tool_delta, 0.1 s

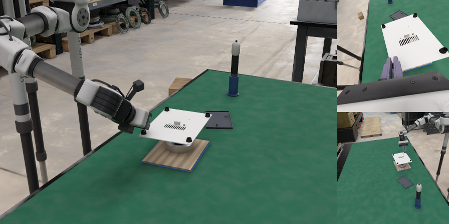R -77 546 1147, 36 62 69, 89 0 -46, 6. Base. Camera 670, 0 40 92, 100 1 0

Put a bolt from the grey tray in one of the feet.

R501500501500502500498 B500500500
